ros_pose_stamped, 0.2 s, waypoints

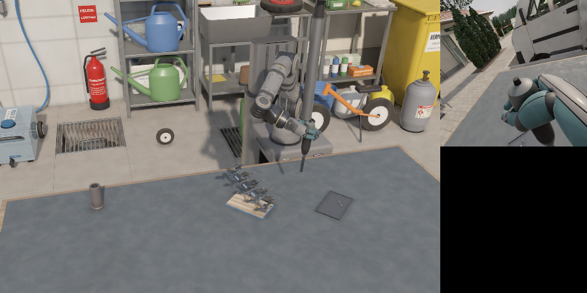R 480 -85 1061, -6 92 -39, 99 1 -13, 0, tips 13 31 103, 18 45 104, 4 42 104. Base. Camera 1722 -810 1843, -82 25 -52, 28 96 1
pose: {position: {x: 0.4804, y: -0.0853, z: 1.0612}, orientation: {x: -0.611, y: -0.567, z: -0.349, w: 0.428}}
gripper: {position: 0.0000}
thumb: {thumb_x: 0.0132, thumb_y: 0.0313, thumb_z: 0.1031}
index: {index_x: 0.0178, index_y: 0.0447, index_z: 0.1040}
middle: {middle_x: 0.0035, middle_y: 0.0416, middle_z: 0.1040}
base: {forward: 0.0000, left: 0.0000, turn_left: 0.000}

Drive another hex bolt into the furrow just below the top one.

pose: {position: {x: 0.4836, y: -0.0350, z: 1.0389}, orientation: {x: -0.562, y: -0.613, z: -0.318, w: 0.455}}
thumb: {thumb_x: 0.0138, thumb_y: 0.0336, thumb_z: 0.1032}
index: {index_x: 0.0174, index_y: 0.0420, index_z: 0.1027}
middle: {middle_x: 0.0036, middle_y: 0.0409, middle_z: 0.1030}
base: {forward: 0.0002, left: 0.0006, turn_left: 0.000}
